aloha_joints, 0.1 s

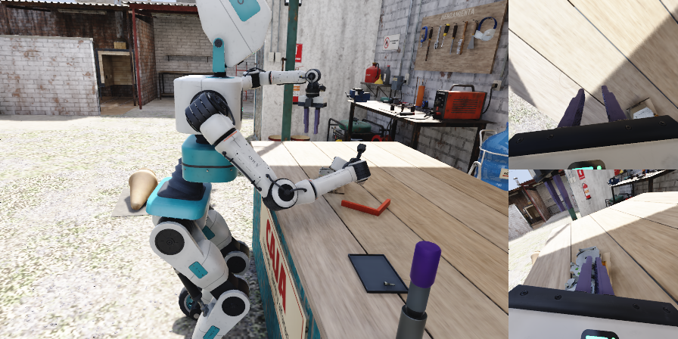R joints 41 11 -35 70 -85 66 -42, 538 87 72, 3 95 -31, 89 -17 -43, 7. L joints 115 65 -108 90 -82 93 78, 478 417 166, 5 2 -100, 81 -59 3, 39. Torso joints 272. Base. Camera 166 -1172 479, 2 95 -31, 100 -2 3
[2.013, 1.139, -1.886, 1.577, -1.425, 1.623, 1.359, 0.30, 0.717, 0.195, -0.610, 1.226, -1.483, 1.150, -0.737, 0.06, 0.272, 0.000, 0.000, 0.000]

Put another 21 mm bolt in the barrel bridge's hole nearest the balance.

[2.013, 1.139, -1.886, 1.576, -1.425, 1.624, 1.359, 0.30, 0.698, 0.187, -0.586, 1.201, -1.449, 1.152, -0.792, 0.00, 0.272, 0.000, 0.000, 0.000]
